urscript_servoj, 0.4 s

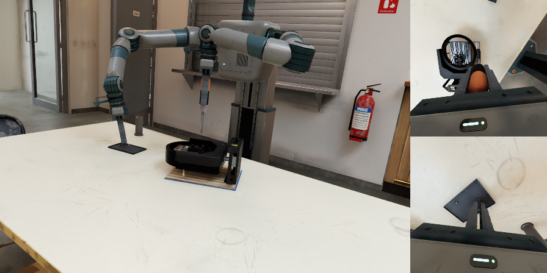R joints 86 32 -125 76 -71 56 73, 630 -251 32, -16 12 -98, -61 -79 0, 7. L joints 80 34 -77 113 -95 100 22, 546 132 270, 0 -1 -100, -83 -55 1, 35. Torso joints 775. Base. Camera 1597 917 475, -78 -57 -26, -60 79 8
servoj([1.5038, 0.5620, -2.1782, 1.3350, -1.2320, 0.9755, 1.2769]) # right
rq_move(241) # right
servoj([1.4036, 0.5920, -1.3457, 1.9777, -1.6537, 1.7384, 0.3796]) # left
rq_move(185) # left
set_torso([0.775])
set_base([0.000, 0.000, 0.0000])

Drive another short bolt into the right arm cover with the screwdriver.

servoj([1.4783, 0.5599, -2.1594, 1.2968, -1.2018, 0.9930, 1.2194]) # right
rq_move(238) # right
servoj([1.4051, 0.5919, -1.3447, 1.9782, -1.6519, 1.7396, 0.3803]) # left
rq_move(204) # left
set_base([0.000, 0.000, -0.0002])
